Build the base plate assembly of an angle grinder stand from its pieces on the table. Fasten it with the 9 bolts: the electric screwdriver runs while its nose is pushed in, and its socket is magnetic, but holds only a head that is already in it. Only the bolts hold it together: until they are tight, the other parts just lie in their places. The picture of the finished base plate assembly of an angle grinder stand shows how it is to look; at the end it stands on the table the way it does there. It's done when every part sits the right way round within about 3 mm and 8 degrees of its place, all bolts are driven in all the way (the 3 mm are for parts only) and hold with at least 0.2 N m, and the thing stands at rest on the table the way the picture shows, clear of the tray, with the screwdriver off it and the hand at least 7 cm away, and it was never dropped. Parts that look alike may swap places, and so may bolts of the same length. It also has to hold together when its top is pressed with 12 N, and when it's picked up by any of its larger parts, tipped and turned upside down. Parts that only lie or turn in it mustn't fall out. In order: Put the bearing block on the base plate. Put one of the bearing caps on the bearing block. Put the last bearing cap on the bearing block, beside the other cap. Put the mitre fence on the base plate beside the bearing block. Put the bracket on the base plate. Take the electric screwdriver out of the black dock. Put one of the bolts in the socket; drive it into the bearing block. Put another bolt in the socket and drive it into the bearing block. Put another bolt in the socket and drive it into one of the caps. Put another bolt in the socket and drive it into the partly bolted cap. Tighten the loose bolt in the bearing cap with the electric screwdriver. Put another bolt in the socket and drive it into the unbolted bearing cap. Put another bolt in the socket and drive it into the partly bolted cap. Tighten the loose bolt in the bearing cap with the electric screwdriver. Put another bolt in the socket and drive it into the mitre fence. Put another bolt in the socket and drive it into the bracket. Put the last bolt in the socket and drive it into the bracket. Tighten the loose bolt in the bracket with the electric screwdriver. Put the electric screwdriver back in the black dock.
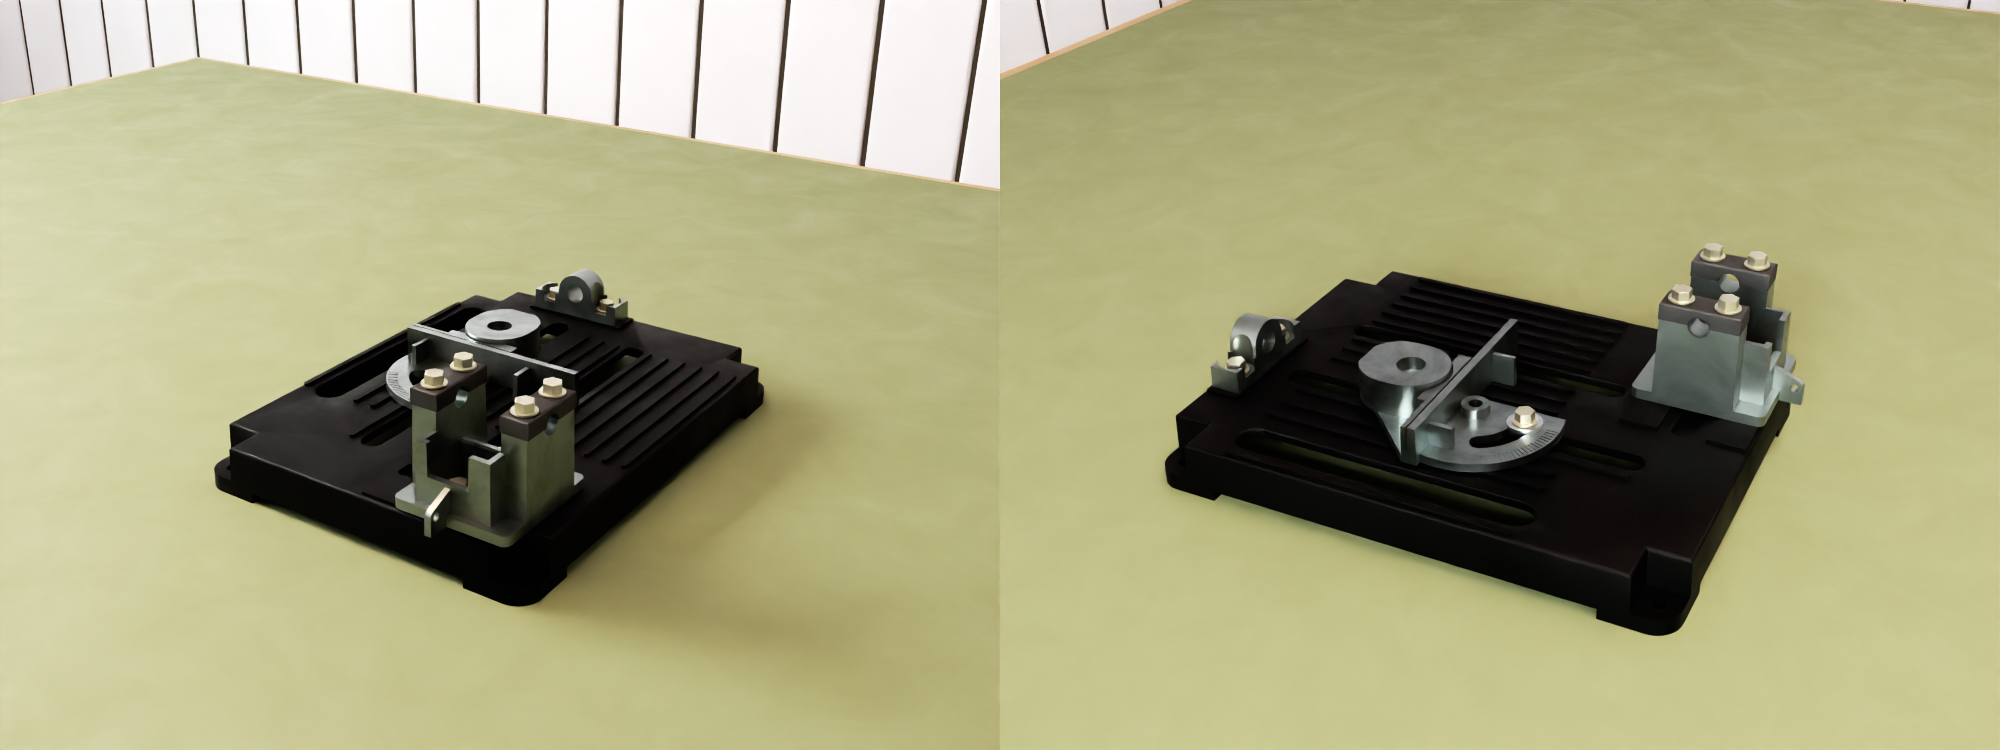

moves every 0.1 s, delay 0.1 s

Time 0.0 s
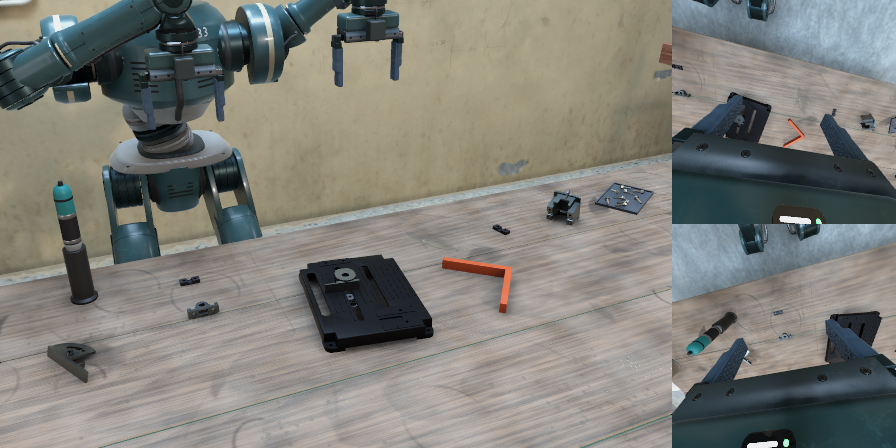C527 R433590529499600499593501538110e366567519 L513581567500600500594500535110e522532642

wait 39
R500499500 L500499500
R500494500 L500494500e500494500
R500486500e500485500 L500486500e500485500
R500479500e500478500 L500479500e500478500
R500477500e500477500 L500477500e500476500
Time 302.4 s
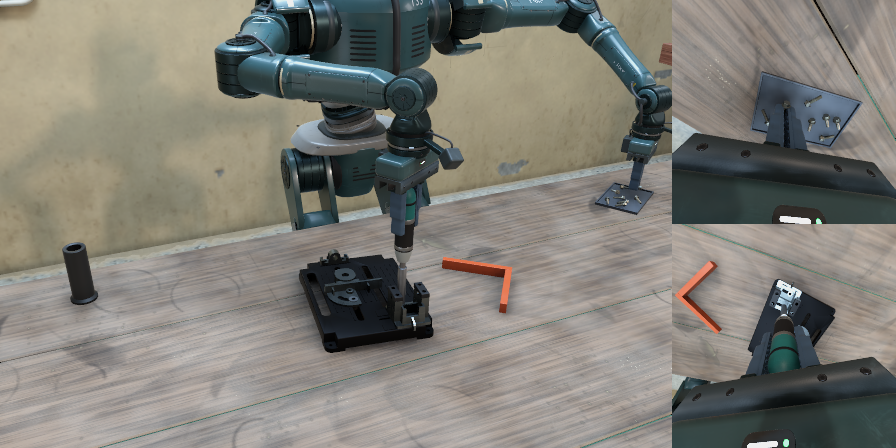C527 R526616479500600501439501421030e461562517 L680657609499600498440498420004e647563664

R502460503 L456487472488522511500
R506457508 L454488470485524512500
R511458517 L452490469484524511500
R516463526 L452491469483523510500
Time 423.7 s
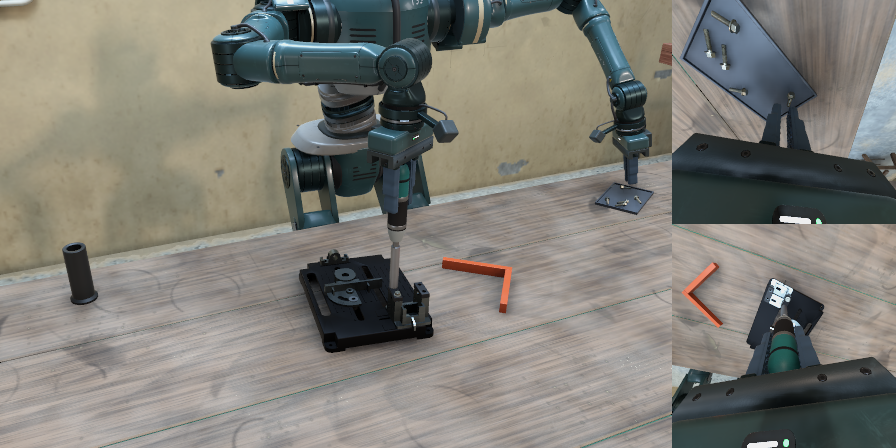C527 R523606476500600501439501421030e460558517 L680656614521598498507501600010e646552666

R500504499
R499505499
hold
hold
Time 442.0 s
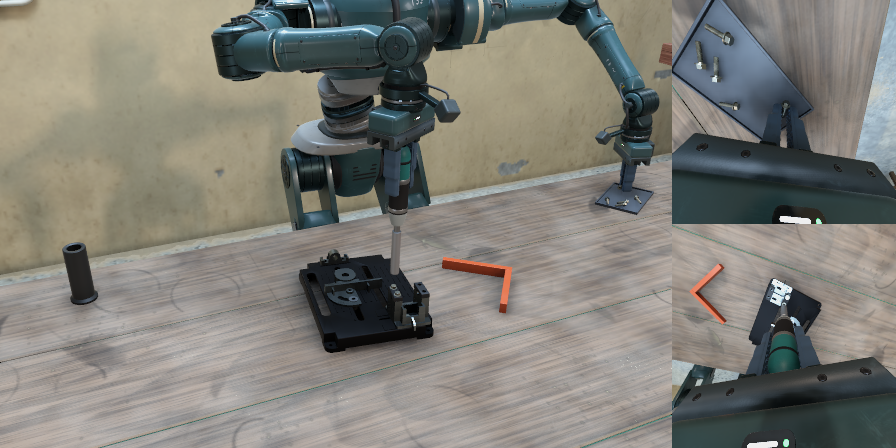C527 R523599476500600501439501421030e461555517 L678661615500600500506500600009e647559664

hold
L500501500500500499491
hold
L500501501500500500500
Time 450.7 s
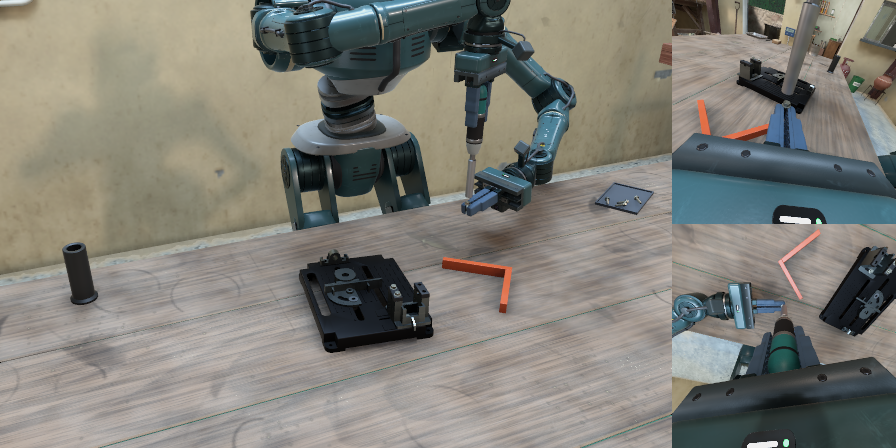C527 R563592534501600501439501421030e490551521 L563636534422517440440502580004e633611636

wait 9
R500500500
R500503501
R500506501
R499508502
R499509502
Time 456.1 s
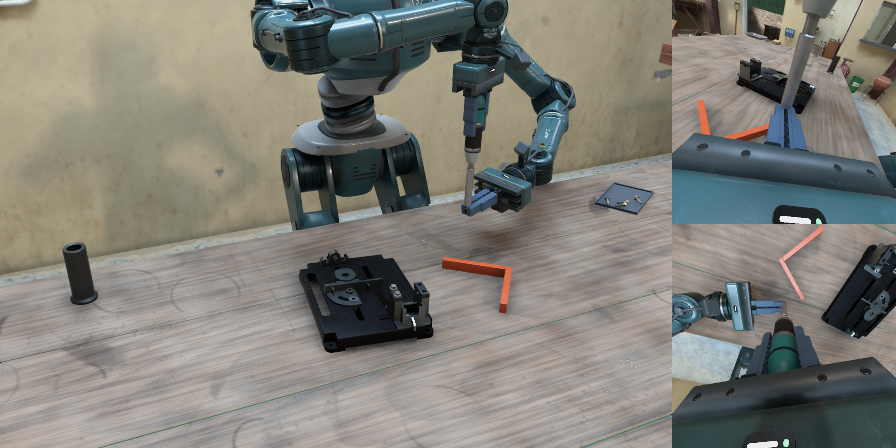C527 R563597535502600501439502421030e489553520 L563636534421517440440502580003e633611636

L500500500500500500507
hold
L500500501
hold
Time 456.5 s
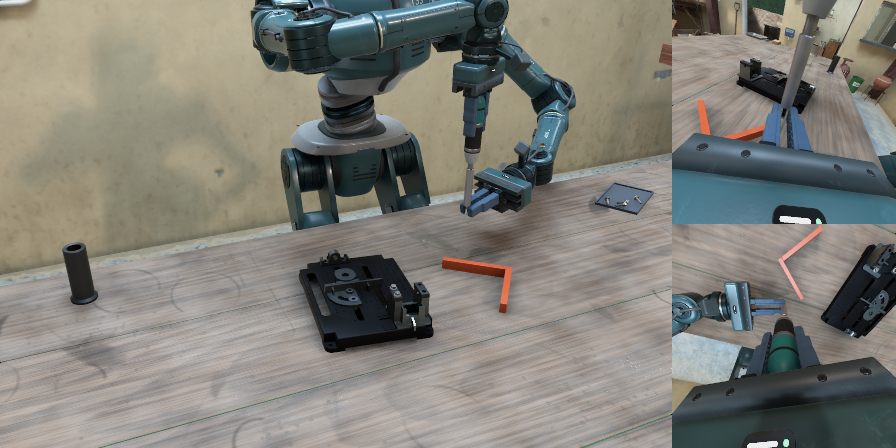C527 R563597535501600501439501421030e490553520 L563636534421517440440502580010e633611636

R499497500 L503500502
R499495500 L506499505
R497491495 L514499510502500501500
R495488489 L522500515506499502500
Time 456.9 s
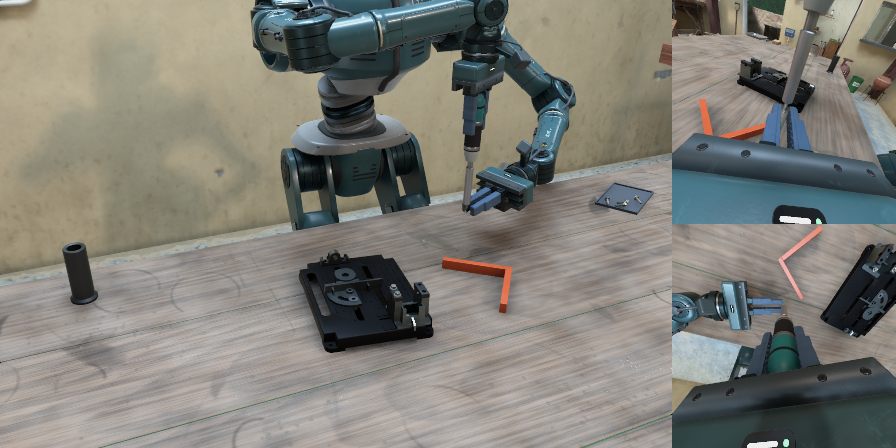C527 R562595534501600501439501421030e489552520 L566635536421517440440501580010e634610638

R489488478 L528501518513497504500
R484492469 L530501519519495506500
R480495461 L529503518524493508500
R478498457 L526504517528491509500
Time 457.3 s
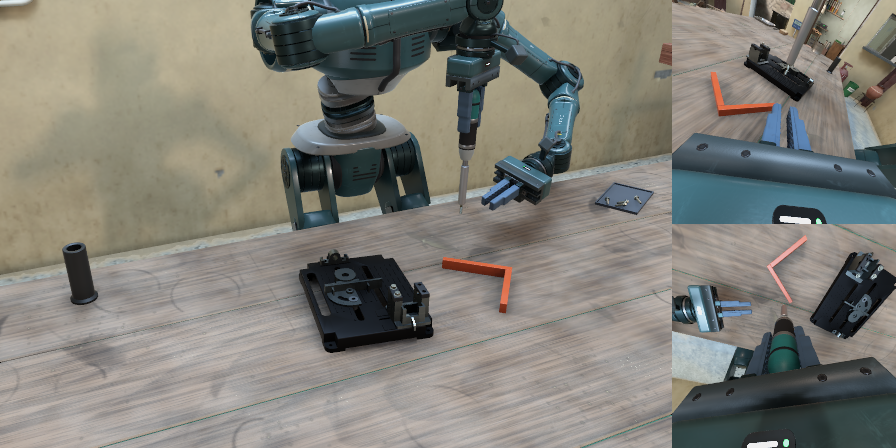C527 R556592522501600501439501421030e482551519 L579636544424526440435476572010e641599645

R477501455 L526505516530489510500
R477503455 L526505516530488510500
R477503455 L528506516529487510500
R478503455 L528505517528486509500
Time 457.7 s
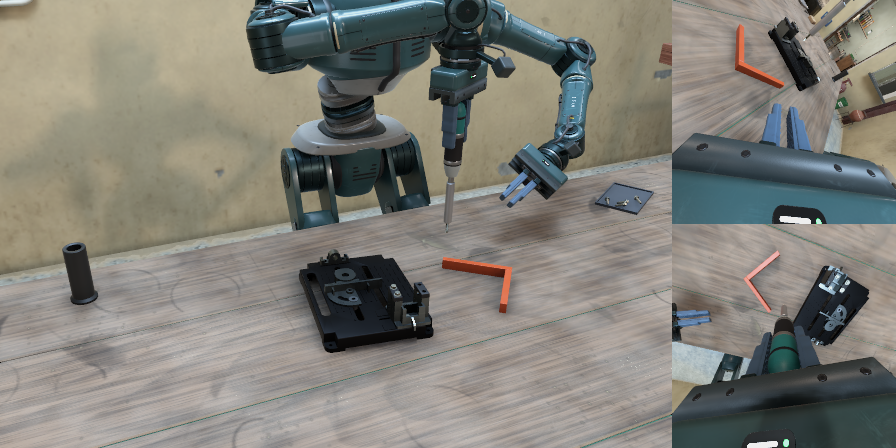C527 R548593505501600501439501421030e475552517 L589639550429539442431445547010e645589648

R478505455 L528505518528485509500
R478508456 L529505519528484509500
R480511461499500500500 L530505519528483509500
R484512468 L530505518527482508500
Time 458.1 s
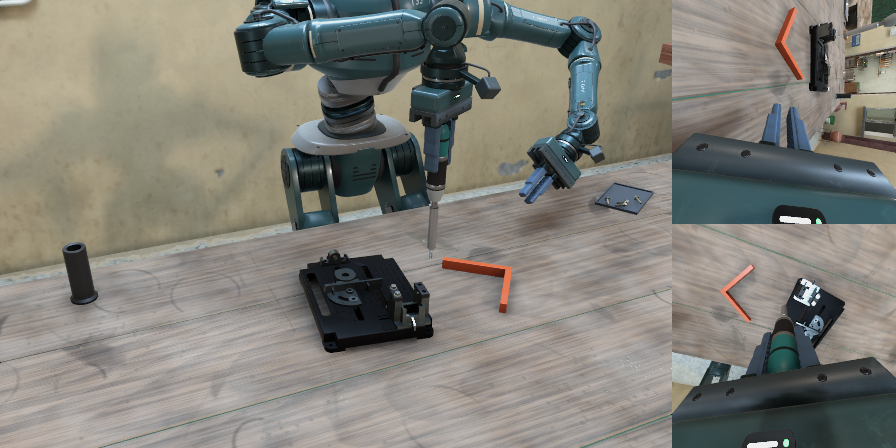C527 R538596487501600501439501421030e470554517 L601641558436554446434425504010e648578652

R489510478 L531506518526480507500
R494506487 L531506518525479507500
R497502494 L531506519524479507500
L531506519524478507500
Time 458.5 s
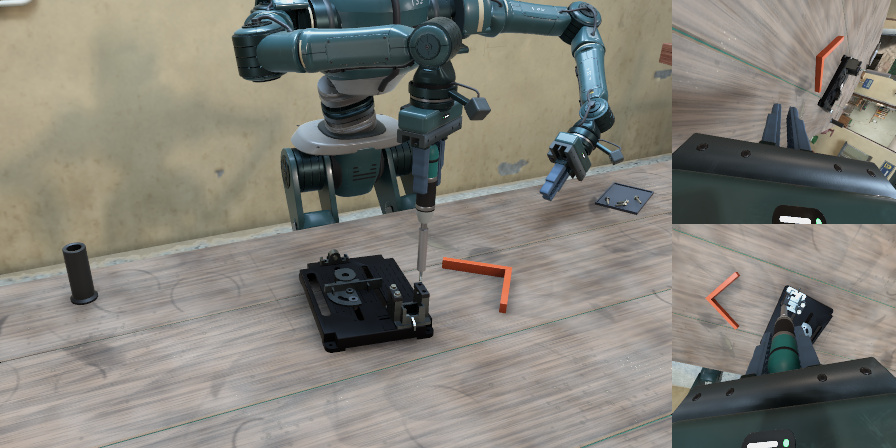C527 R534600478501600501439501421030e469556517 L614644566444567451448426458010e648570657

L531506519524477506500
L531506518523476505500
L530506518521475505500
L528506519520474504500
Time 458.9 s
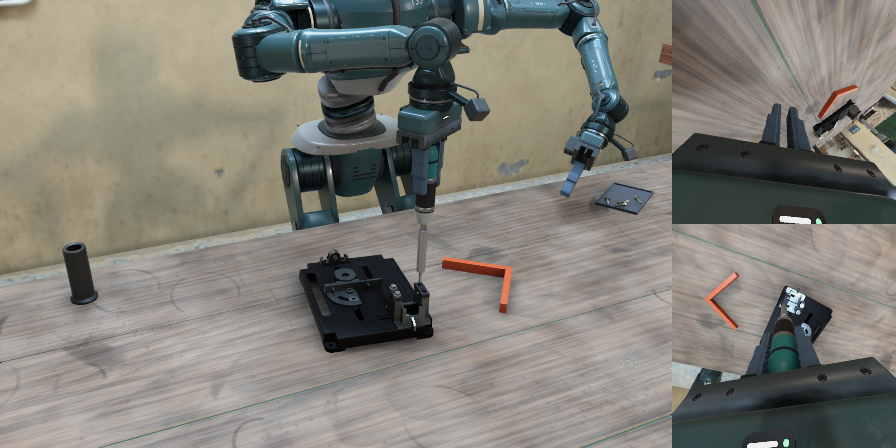C527 R534600478501600500439501421030e469556517 L629646575455579459479446419010e648564661

L527506518520473504500
L527506517519472503500
L526507517518472502500
L525507517517471502500
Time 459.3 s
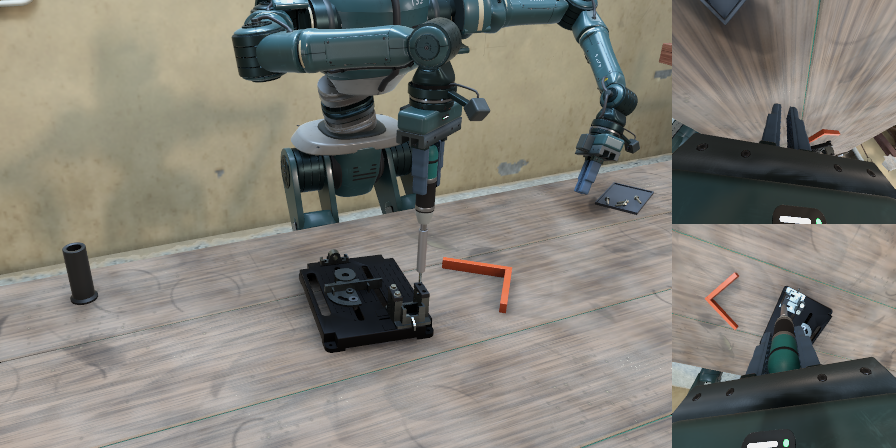C527 R534600478501600500439501421030e469556517 L638648582466587465512467406010e647561663

L524507516516471501500
L524508515515470501500
L523508514514470500500
L522508513513470499500
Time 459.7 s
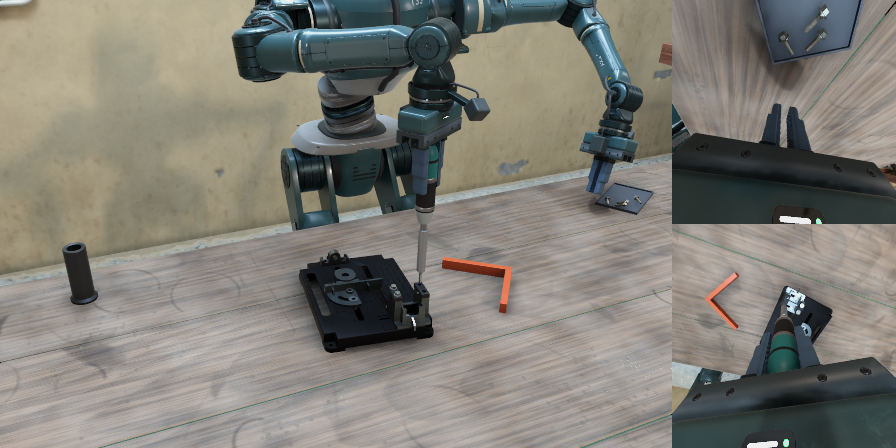C527 R534600478501600500439501421030e469556517 L649652590479594475556491418010e647560664

L520508512512472499500
L518508511509476499500
L514507508506483499500
L509505506504490499500
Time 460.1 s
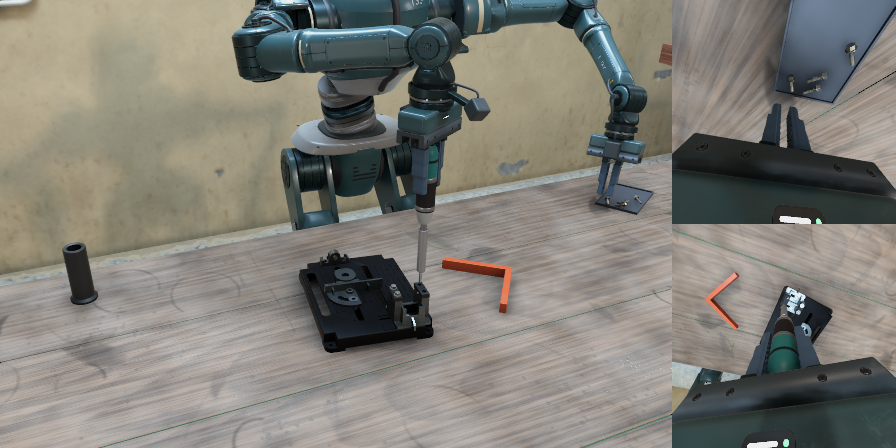C527 R534600478501600500439501421030e469556517 L656655594488598482581499441010e647561664

L504503503502495499500
hold
hold
hold
hold
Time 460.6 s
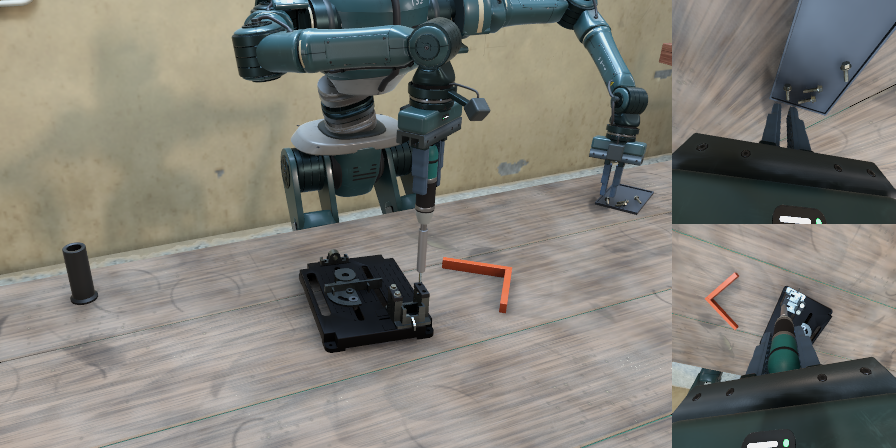C527 R534600478501600500439501421030e469556517 L657655595490598483583499445010e647561664

hold
hold
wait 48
R501500501 L501502502503501499500
R501501501 L502504503506502497500
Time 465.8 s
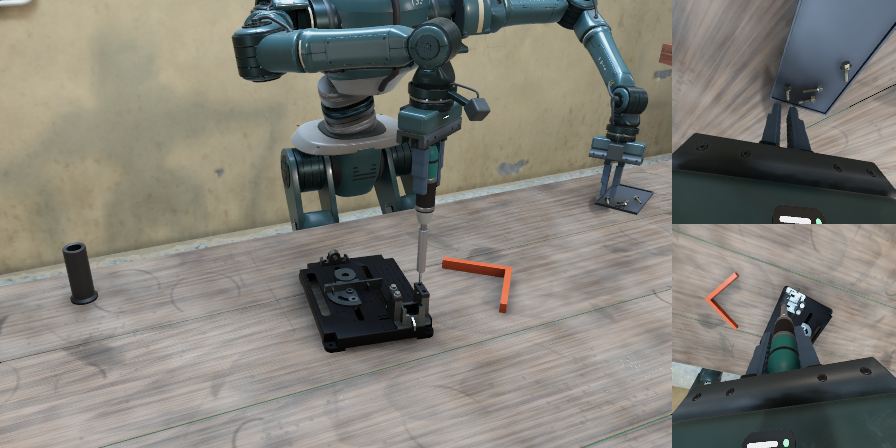C527 R534600478501600500439501421030e469556517 L657655595490598484583500445010e647561663

R500503500 L503507504509502494500
R499504500 L504508506511503492500
R499504501 L503510505509502494500
R500503501 L502511503506501496500
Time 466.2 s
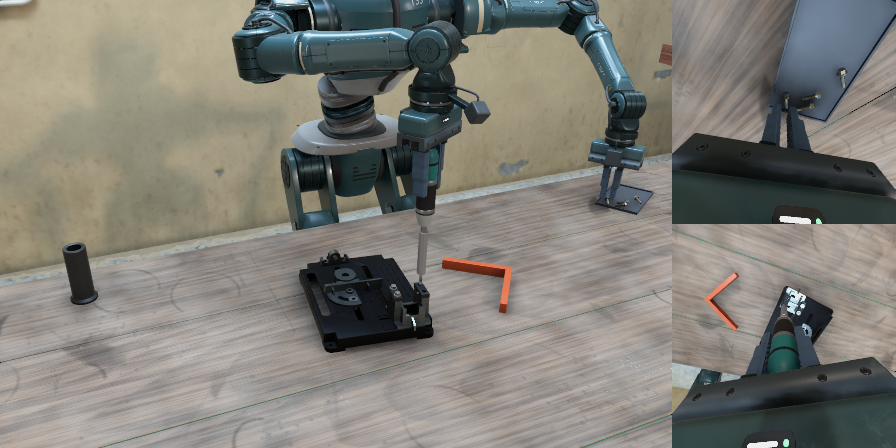C527 R534601478501600500439501421030e469556517 L659658597498600497581500442010e648566660

L501510502
L500507501
hold
L499502500500500500490
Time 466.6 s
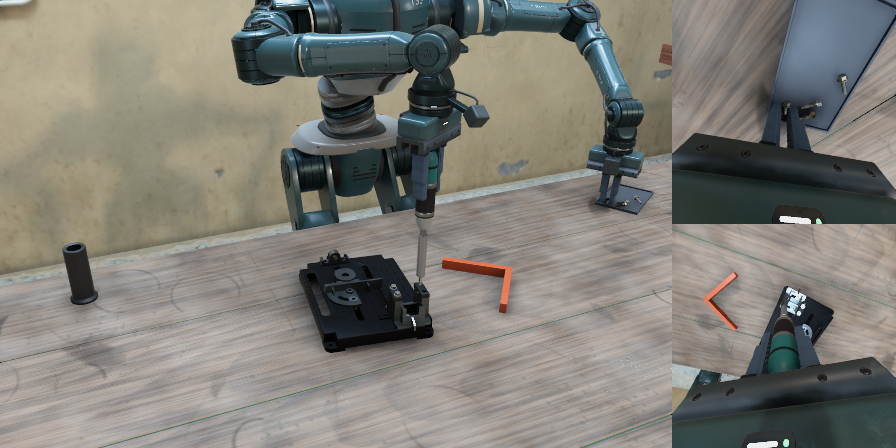C527 R534602478501600500439501421030e469557517 L659661597500600501581500441010e648567659

hold
hold
hold
hold
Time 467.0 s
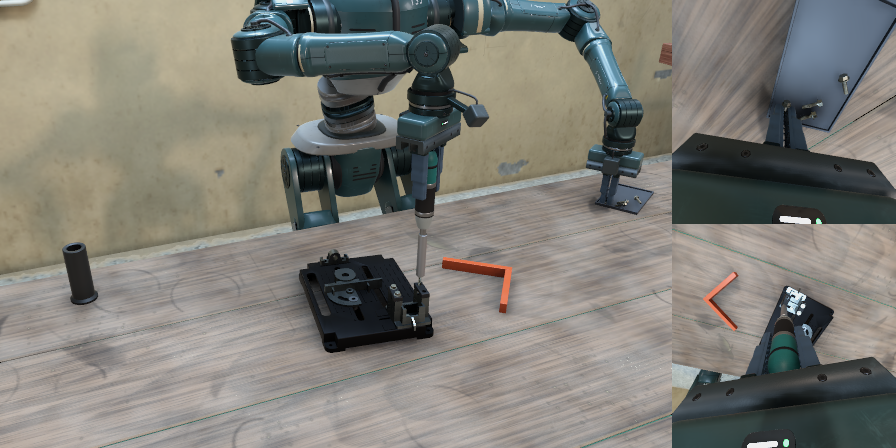C527 R534602479501600500439501421030e469557517 L659661597500600501581500441004e648568659

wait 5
R500500500
R500502500
R501503500
R501503501
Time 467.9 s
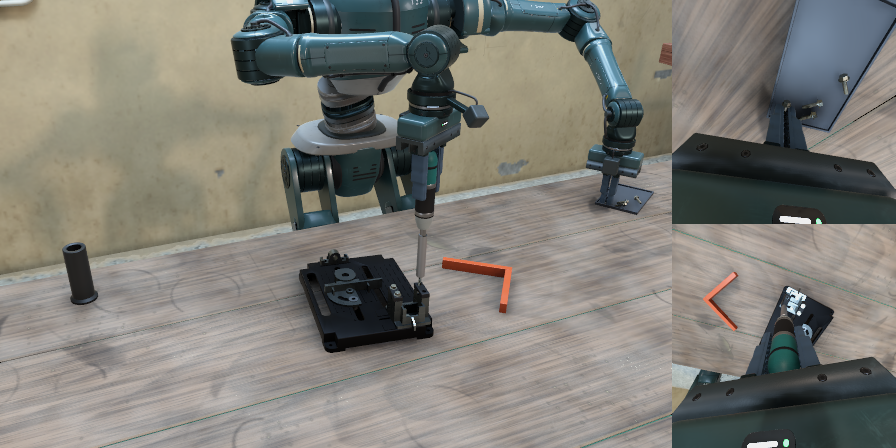C527 R534603479501600500439501421030e469557517 L659661597500600501581500441004e648568659

R501503501
R500502500
R500501500
R501500500
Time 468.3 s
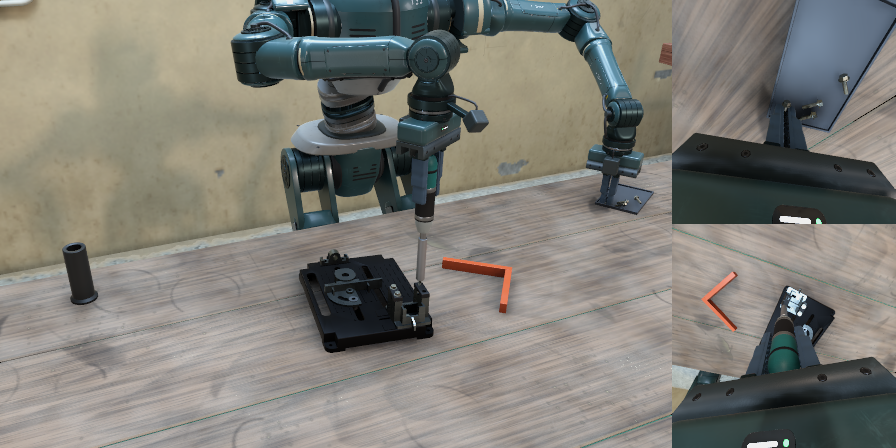C527 R534604479501600500439501421030e468558517 L659661597500600501581500441004e648568659

hold
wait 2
R500499501
hold
R499500500
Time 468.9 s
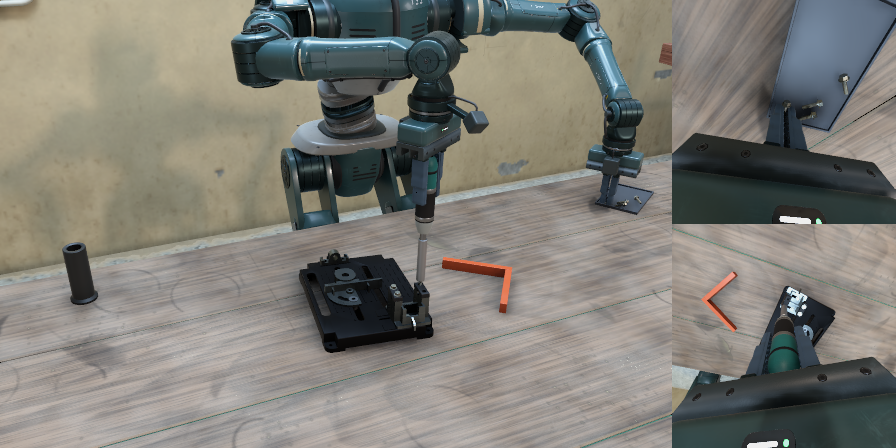C527 R534604479501600500439501421030e468558517 L659661597500600501581500441004e648568659

R499500499
hold
R500500498
R501500498500500501500
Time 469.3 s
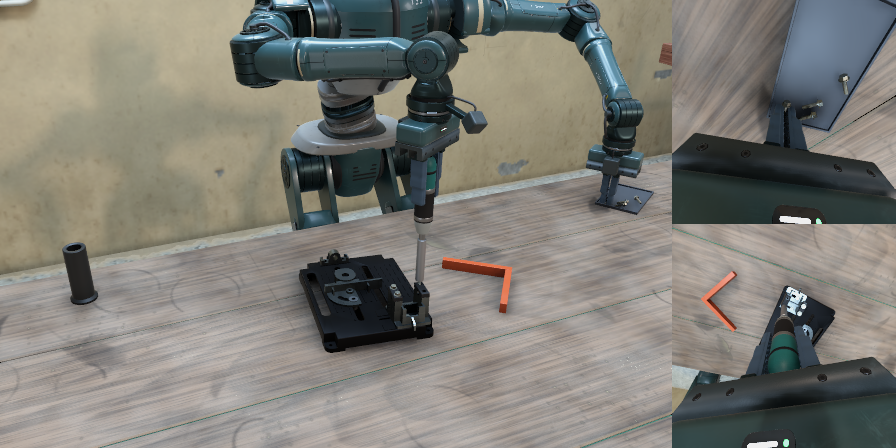C527 R533604479501600500439501421030e468558517 L659661597500600501581500441004e648568659

R502500499
R502500501
R502500502
R501500502
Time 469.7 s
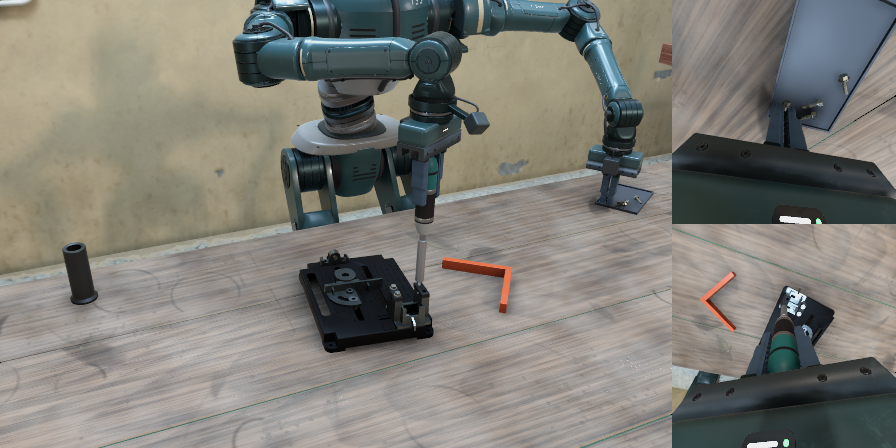C527 R534604479500600500439500421030e469558517 L659661597500600501581500441004e648568659

R499500502
R499500501
R499500499
R500501499
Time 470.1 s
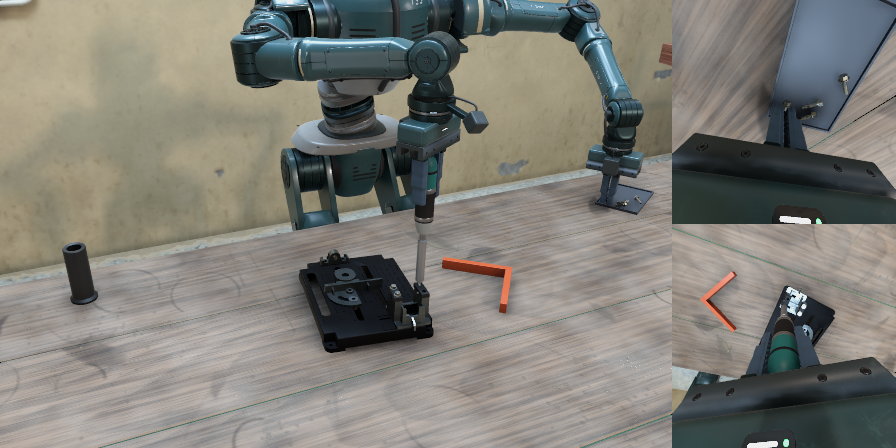C527 R534605479501600500439500421030e468558517 L659661597500600501581500441004e648568659

R500502499
R500503500
R500504500
hold
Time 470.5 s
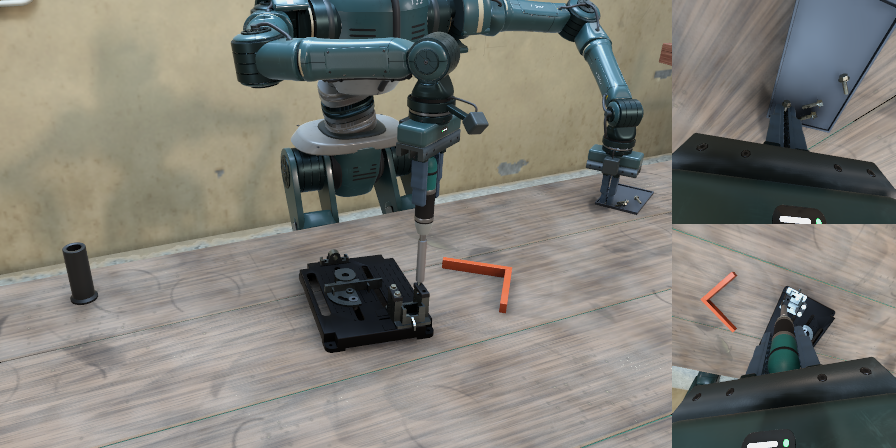C527 R534605479501600500439500421030e468558517 L659661597500600501581500441004e648568659

R500504501
R500504501
hold
R500505500
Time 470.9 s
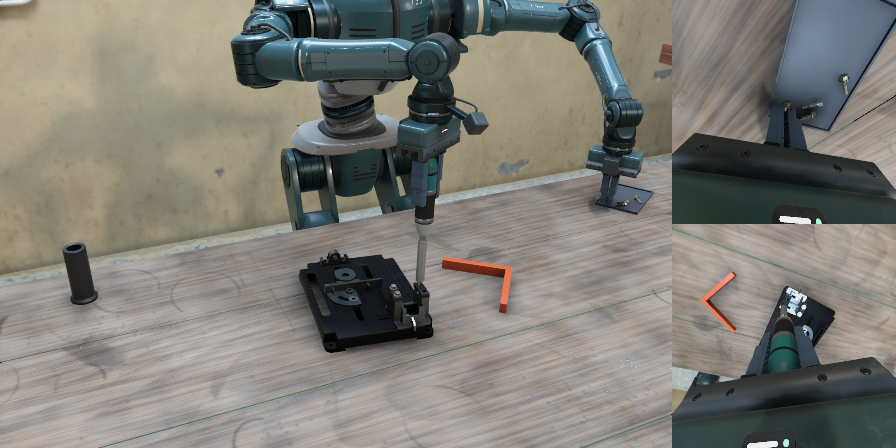C527 R534605479501600500439500421030e468558517 L659661597500600501581500441004e648568659

hold
hold
hold
R500505500
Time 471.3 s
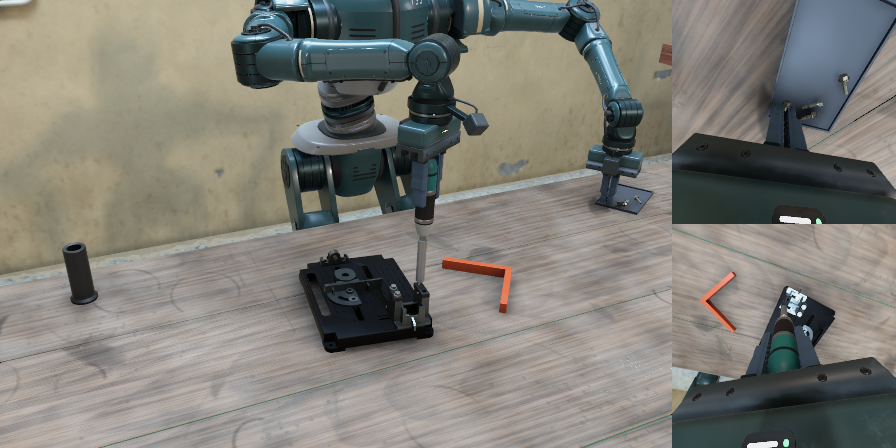C527 R534605479501600500439500421030e468558517 L659661597500600501581500441004e648568659

hold
hold
R500505500
hold
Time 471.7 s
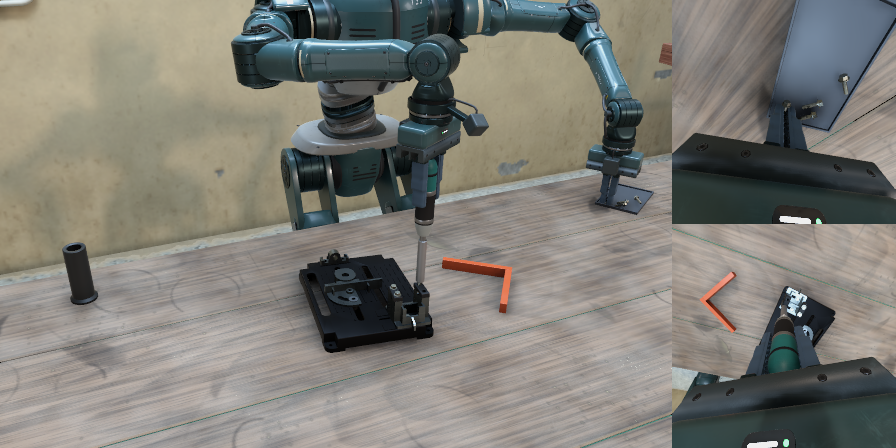C527 R534605479501600500439500421030e468558517 L659661597500600501581500441004e648568659

hold
hold
hold
hold
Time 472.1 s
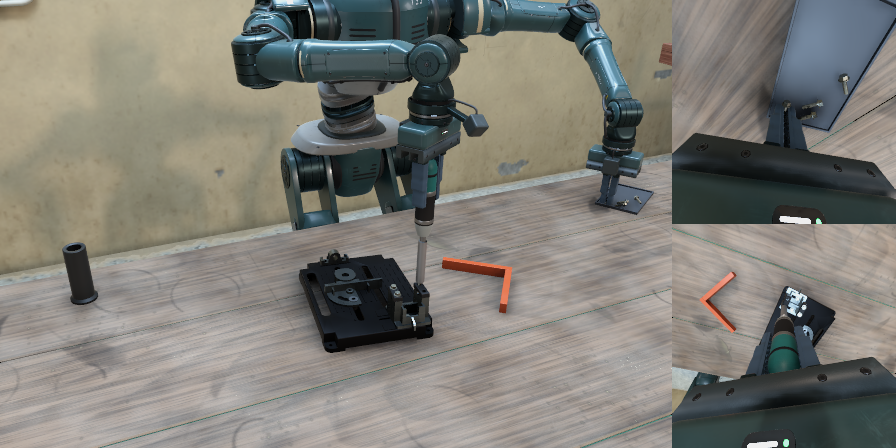C527 R534606479501600500439500421030e468558517 L659661597500600501581500441004e648568659

hold
hold
hold
hold
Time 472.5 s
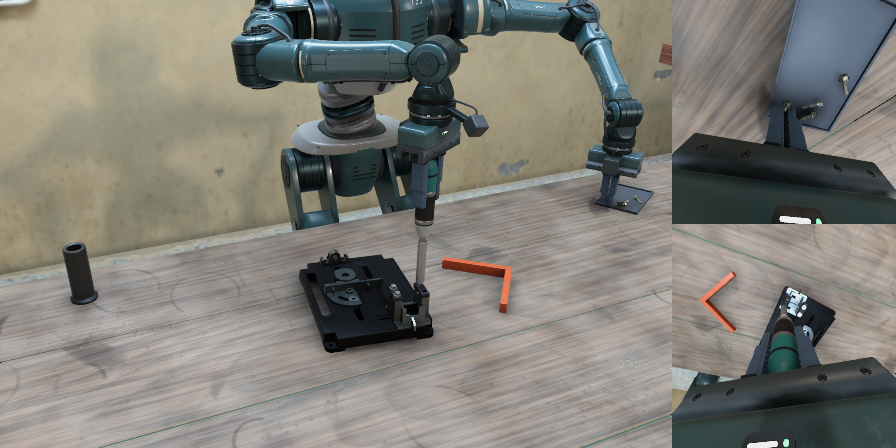C527 R534606479501600500439500421030e468558517 L659661597500600501581500441004e648568659

hold
hold
hold
hold
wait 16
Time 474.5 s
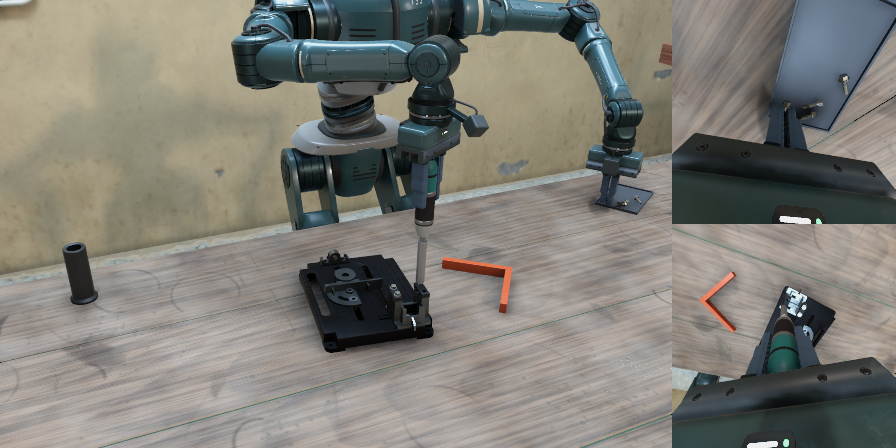C527 R534606479501600500439500421030e468558517 L659661597500600501581500441004e648568659

hold
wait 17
R500503500 L500500500
R500501500 L500497499
R499497500 L496490496500502501500
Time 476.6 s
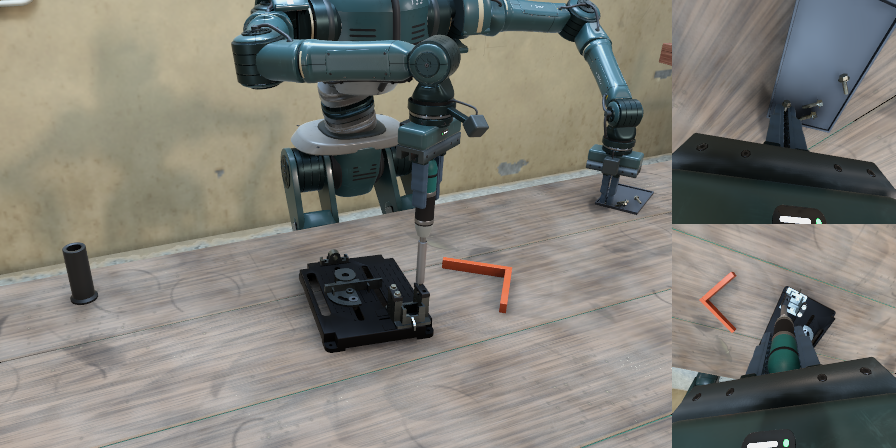C527 R534606479500600500439500421030e469558517 L659661597500600501581500441004e648567659

R499493500 L490484493499505502500
R501487504 L483482489496512503500
R505480510 L477483485494520505500
R511481521 L474486484492526507500
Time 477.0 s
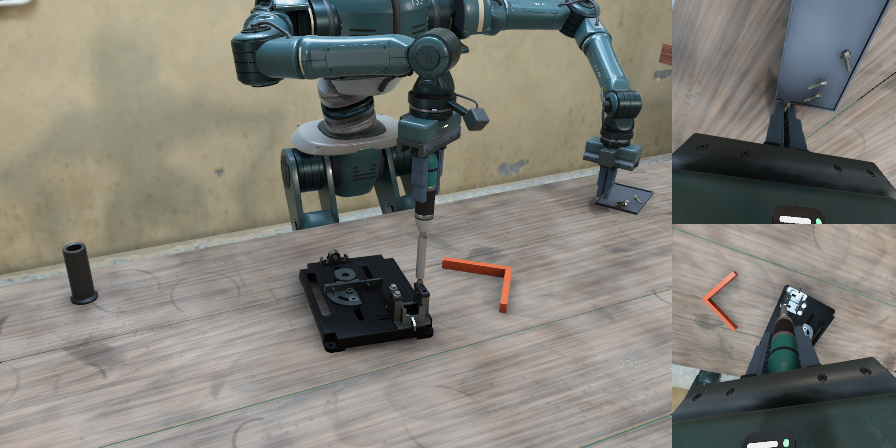C527 R534602480500600500439501421030e468557517 L654655594497600497573501432004e648566660

R516486530 L474489484490529507500
R519488538 L474491483488531507500
R521489543 L474493483487532507500
R522490544 L473494482485531506500
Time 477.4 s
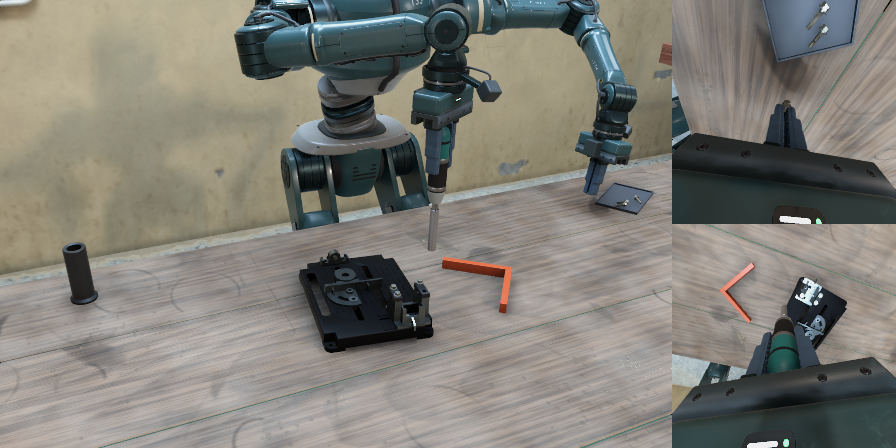C527 R541596493500600500439500421030e470555517 L643650587483598487538494408004e648564660

R523490544 L472494482484530504500
R522490544e516491502 L470493481483530503500
R521491544 L469493481482530503500
R521494544 L469494481481530502500
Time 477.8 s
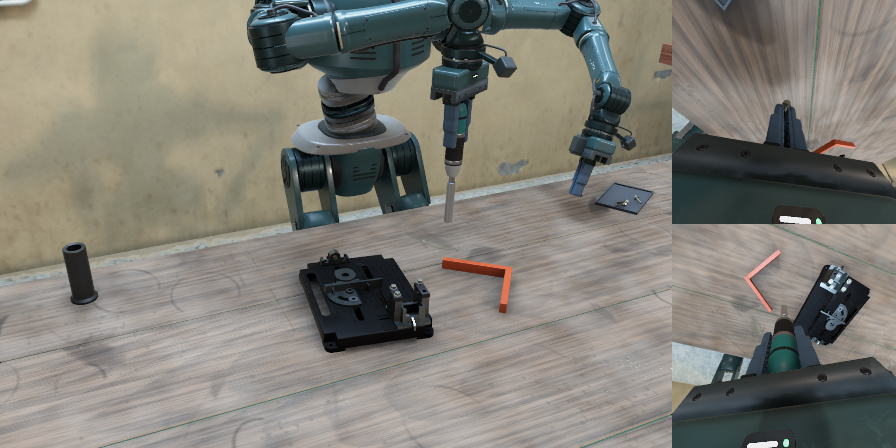C527 R551592512500600500439500421030e476552518 L632648579469592475495473404004e648565660

R522496544 L469494481480529501500
R521497540 L469494481479527500500
R519498535 L468494480477526499500
R514500526 L467494479476526498500e502509490
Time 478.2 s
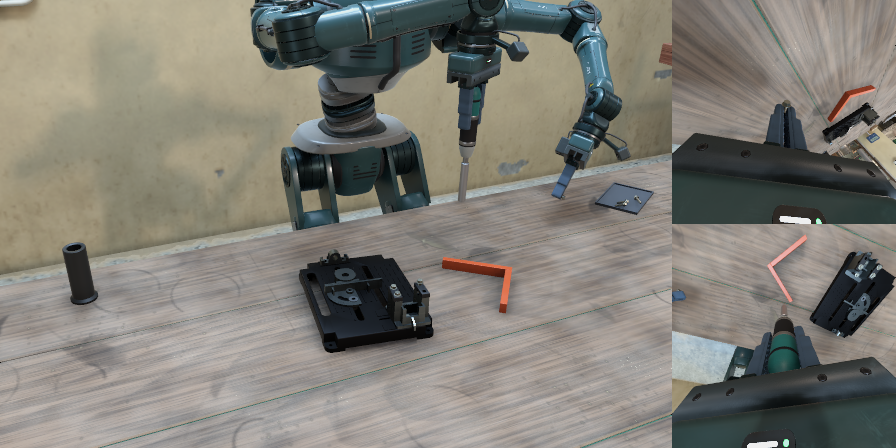C527 R561591531500600500439500421030e488550520 L617646569454581464456444430004e648570656

R508501516 L466495479476525497500
R503500506 L467494479475524497500
R501499502 L466495480474523497500
L467495479473522496500
